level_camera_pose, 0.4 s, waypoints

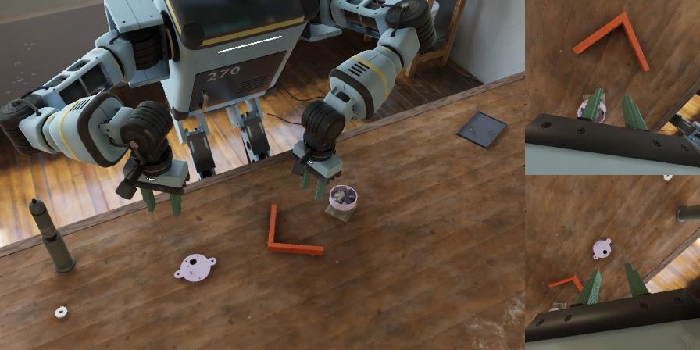R -192 746 634, 0 100 1, -98 0 22, 43. L 126 856 786, -3 100 -1, -66 -1 75, 36. Base. Camera 1727, 1 72 70, 100 -1 0
R452686409500600501402500522043 L532714447497600499434499575036 B500500500

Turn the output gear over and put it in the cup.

L532714447497600500434498575036 B500435499
